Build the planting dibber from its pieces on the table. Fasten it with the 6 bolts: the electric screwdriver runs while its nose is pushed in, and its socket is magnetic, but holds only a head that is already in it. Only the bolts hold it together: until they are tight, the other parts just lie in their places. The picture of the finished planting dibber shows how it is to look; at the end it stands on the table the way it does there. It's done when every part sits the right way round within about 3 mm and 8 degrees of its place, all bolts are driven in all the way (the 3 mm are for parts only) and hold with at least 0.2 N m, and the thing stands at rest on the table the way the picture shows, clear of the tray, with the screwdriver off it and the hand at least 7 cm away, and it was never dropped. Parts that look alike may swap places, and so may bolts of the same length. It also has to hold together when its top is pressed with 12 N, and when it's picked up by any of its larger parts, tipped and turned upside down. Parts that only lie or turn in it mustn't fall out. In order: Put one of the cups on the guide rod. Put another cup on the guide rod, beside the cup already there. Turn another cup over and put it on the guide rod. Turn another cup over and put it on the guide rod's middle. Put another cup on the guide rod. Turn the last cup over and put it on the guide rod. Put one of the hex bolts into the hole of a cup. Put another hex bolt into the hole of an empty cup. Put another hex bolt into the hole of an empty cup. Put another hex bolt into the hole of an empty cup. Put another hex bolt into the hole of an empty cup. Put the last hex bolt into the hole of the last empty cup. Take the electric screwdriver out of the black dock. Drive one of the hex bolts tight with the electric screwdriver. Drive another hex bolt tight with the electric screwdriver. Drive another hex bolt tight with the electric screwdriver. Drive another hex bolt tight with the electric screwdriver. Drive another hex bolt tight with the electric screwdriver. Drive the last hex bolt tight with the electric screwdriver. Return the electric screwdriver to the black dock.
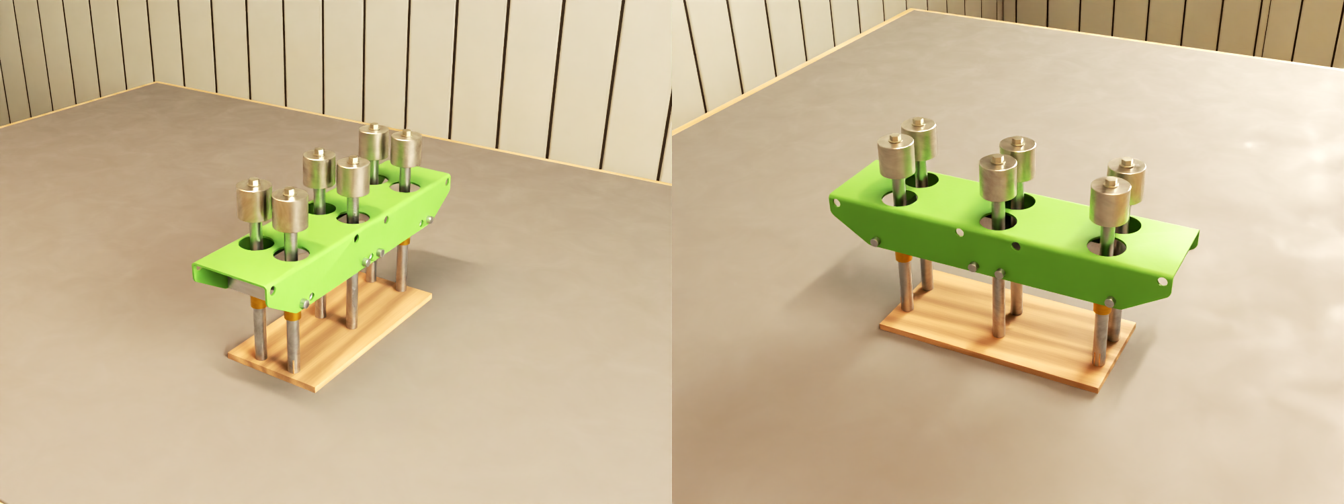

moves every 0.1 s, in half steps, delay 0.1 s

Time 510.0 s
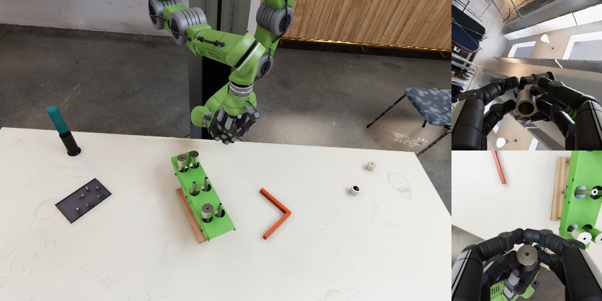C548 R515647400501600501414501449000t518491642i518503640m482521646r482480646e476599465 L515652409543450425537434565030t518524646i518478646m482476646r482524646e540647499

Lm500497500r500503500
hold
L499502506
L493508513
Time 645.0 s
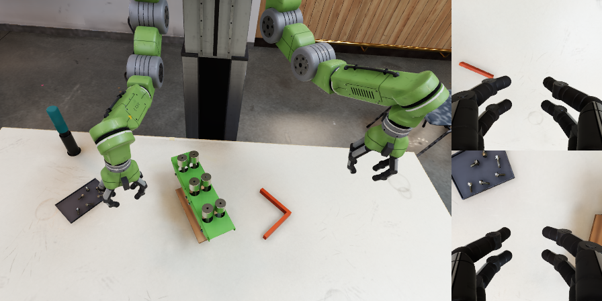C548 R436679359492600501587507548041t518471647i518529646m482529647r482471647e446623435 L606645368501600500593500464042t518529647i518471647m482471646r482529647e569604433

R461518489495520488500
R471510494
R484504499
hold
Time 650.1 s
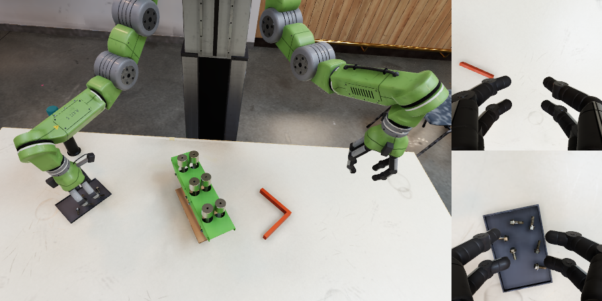C548 R399699374518598512561498421053t518460642i518529631m482529631r482471631e424622433 L606645368501600500593500464042t518529647i518471647m482471646r482529647e569604433

R487522509502512500500t500510492i500493500m500495500r500505500
R496516504t500508496i500495500m500495500r500505500
R502508502t500507499i500496500m500496500r500504500
Rt500508500
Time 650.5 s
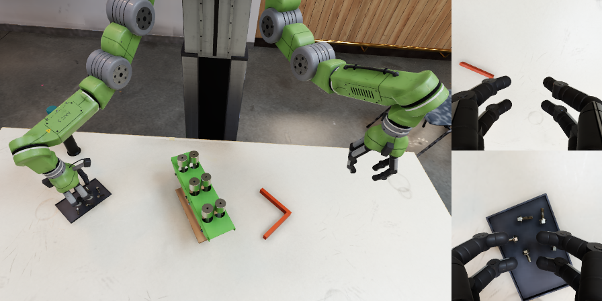C548 R395705376520597513550501414031t518473631i518519631m482520631r482480631e420620432 L606645368501600500593499464042t518529647i518471647m482471646r482529647e569604433

Rt500505500
Rt500505500
Rt500504500
Rt500501499i500497499m500497499r500503499
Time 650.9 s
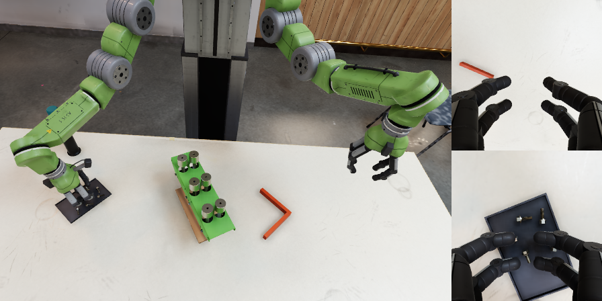C548 R395705376520597513551501414020t518480631i518516631m482516630r482484630e421620432 L606645368501600500593500464042t518529647i518471647m482471646r482529647e569604433

Rt500504498i500492497m500492497r500508497
Rt500507496i500489494m500489494r500512494
Rt500502501i500503501m500503501r500497501
Rt500499502
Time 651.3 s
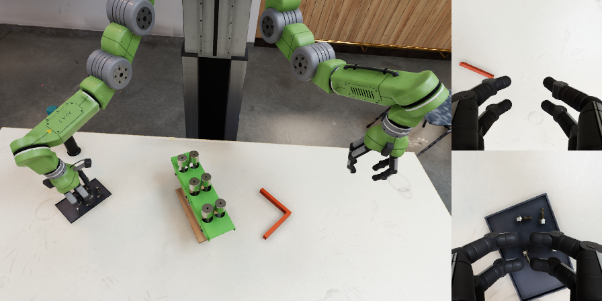C548 R395705376520597513551501414008t518485629i518509628m482509628r482491628e421620432 L606645368501600500593499464042t518529647i518471647m482471646r482529647e569604433

hold
hold
hold
hold
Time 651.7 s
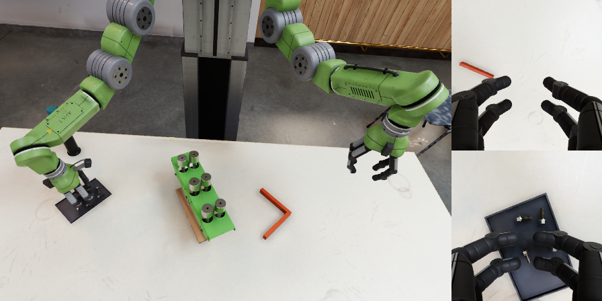C548 R395705376520597513551501414016t518484631i518516630m482516630r482484630e421620432 L606645368501600500593499464042t518529647i518471647m482471646r482529647e569604433

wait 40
R500502502
R500508502
R500514502502500500500
R502516504
R500512502
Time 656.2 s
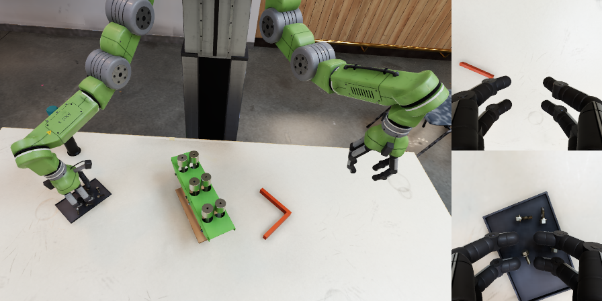C548 R395707376520597513551501414016t518484631i518516631m482516630r482484630e420619431 L606645368501600500593499464042t518529647i518471647m482471646r482529647e569604433

R500510504
hold
Rr500500501
hold
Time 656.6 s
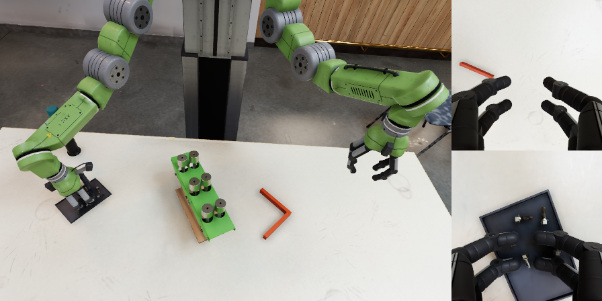C548 R395708375520597513551501414016t518484631i518516631m482516630r482484630e419619430 L606645368501600500593500464042t518529647i518471647m482471646r482529647e569604433

Rt500503500i500498500m500500501r500501501
Rt500501500i500499500
R502504504t500504498i500495497m500495498r500505498
Rt500506497i500490495m500490496r500509496
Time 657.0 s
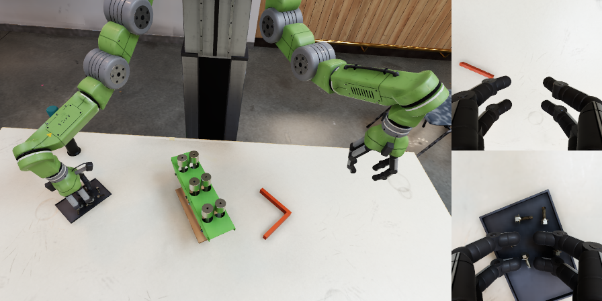C548 R395709375520597513551501414013t518486630i518515630m482516630r482485630e419619430 L606645368501600500593500464042t518529647i518471647m482471646r482529647e569604433

Rt500509495i500486492m500487493r500513493
Rt500507496i500489495m500489495
Rt500496503i500505504m500504504r500496504
Rt500499504i500502505m500505504
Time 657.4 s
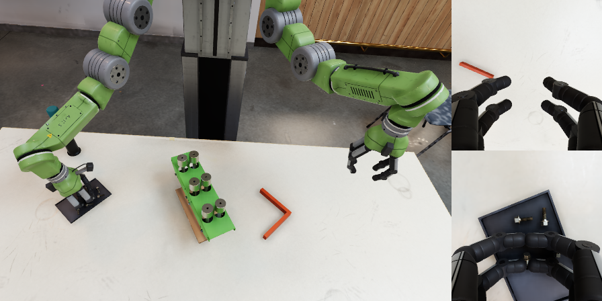C548 R395709376520597514551502414000t518493627i518505625m482508626r482492627e419619430 L606645368501600500593499464042t518529647i518471647m482471646r482529647e569604433

Rt500501504i500500505
Rt500504501
Rt500505500i500496500
Rt500502498i500497498m500498500r500502500
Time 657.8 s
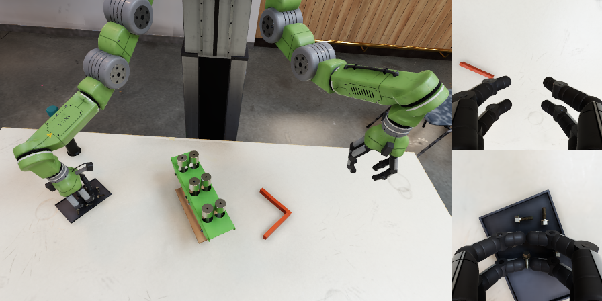C548 R395709376520597513551501414000t518492631i518507631m482511629r482490629e419619430 L606645368501600500593500464042t518529647i518471647m482471646r482529647e569604433

Rt500505496i500492494m500493497r500507497
Rt500508494i500487491m500488495r500512494
Rm500489495r500511495
Rt500506496i500491494m500492497r500508497
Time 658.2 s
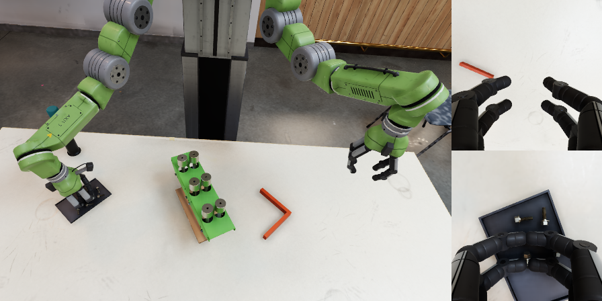C548 R395709376520597513551502414000t518494630i518505630m482508628r482492628e419619430 L606645368501600500593500464042t518529647i518471647m482471646r482529647e569604433

Ri500490494r500509496
Rt500507496m500491496
Ri500489493m500491495r500509495
hold
Rt500507495m500490495r500510495
Ri500488492m500489494r500511494
Rt500508495i500487492
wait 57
R500498504
R500486502
R500472502500498500500
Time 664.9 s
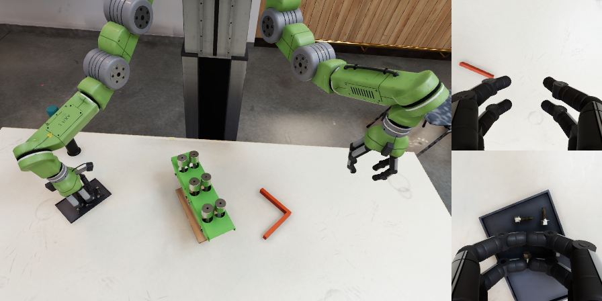C548 R395709376520597513551502414000t518495630i518505629m482508628r482493629e419619430 L606645368501600500593500464042t518529647i518471647m482471646r482529647e569604433

R506460503498496500500
R518452502494490500500
R536448497486476503500
R551448490479460508500
